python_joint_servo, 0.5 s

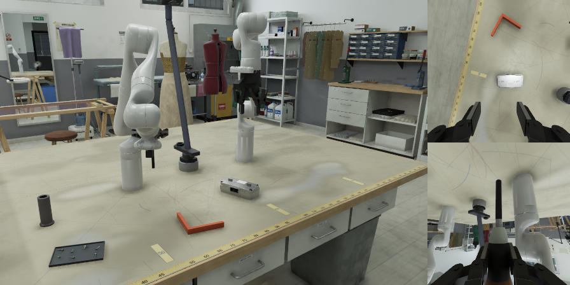R joints -6 35 16 101 -15 111 -2, 262 -321 276, -78 45 -43, -50 -86 0, 30. L joints 46 32 13 50 -7 98 -143, 470 -14 377, 0 0 -100, -96 -30 0, 59. Camera 1424 -866 599, -78 56 -27, 58 81 0
right.servo_j([-0.099, 0.616, 0.285, 1.758, -0.259, 1.931, -0.030])
right.gripper.move(0.030)
left.servo_j([0.796, 0.560, 0.224, 0.878, -0.119, 1.714, -2.494])
left.gripper.move(0.059)

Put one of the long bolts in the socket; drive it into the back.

right.servo_j([0.010, 0.658, 0.292, 1.736, -0.609, 1.871, -0.275])
right.gripper.move(0.015)
left.servo_j([0.796, 0.560, 0.224, 0.879, -0.119, 1.713, -2.494])
